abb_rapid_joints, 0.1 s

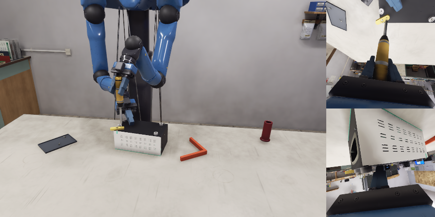R joints -36 -1 101 -9 -36 11, 531 91 114, 78 45 -44, -50 87 0, 0. L joints -17 20 120 2 -100 -2, 589 49 281, 60 -22 -77, 34 94 0, 34. Torso joints 657. Base. Camera 1505 341 609, -91 -10 -39, -11 99 1
T_ROB_R: MoveAbsJ [-36.3,-1.4,100.6,-9.5,-36.4,10.6], vmax, fine, tool0;
T_ROB_R: g_MoveTo 0.0;
T_ROB_L: MoveAbsJ [-17.4,20.3,119.7,1.5,-100.1,-1.9], vmax, fine, tool0;
T_ROB_L: g_MoveTo 34.0;
Set_torso [657.2];
Set_base [0.0,0.0,0.0];

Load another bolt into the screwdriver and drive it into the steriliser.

T_ROB_R: MoveAbsJ [-36.2,-1.2,99.7,-9.2,-37.1,10.4], vmax, fine, tool0;
T_ROB_R: g_MoveTo 1.9;
T_ROB_L: MoveAbsJ [-17.2,19.8,119.6,1.6,-99.6,-2.0], vmax, fine, tool0;
T_ROB_L: g_MoveTo 24.3;
Set_base [0.0,0.1,0.0];
